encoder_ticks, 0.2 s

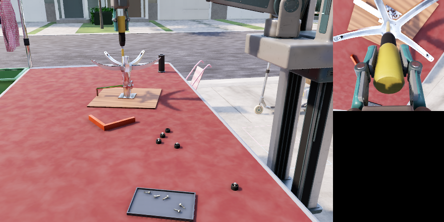R joints 18 100 122 122 0 -101 -122, 708 -212 323, 0 0 -100, -97 -25 0, 34. Torso joints 694. Base. Camera 783 1169 456, -19 -91 -36, -98 20 0
2250,3190,122,122,2045,903,656,34,694,0,0,2048

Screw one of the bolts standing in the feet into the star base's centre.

2250,3187,122,122,2045,906,655,20,694,0,0,2048
